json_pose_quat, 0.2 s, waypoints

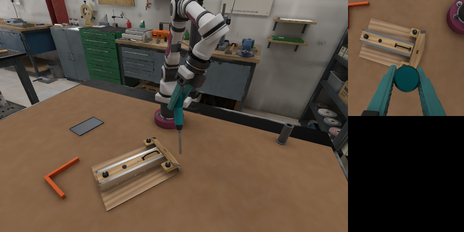R 316 157 314, -2 -36 -93, -93 35 -12, 34. Camera 785 337 599, -78 -30 -55, -39 92 4
{"arm": {"position": [0.316, 0.157, 0.314], "rotation": [0.109, 0.549, -0.816, 0.147], "gripper": 0.034}}

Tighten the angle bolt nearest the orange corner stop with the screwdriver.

{"arm": {"position": [0.352, 0.109, 0.316], "rotation": [0.124, 0.618, -0.753, 0.186], "gripper": 0.025}}
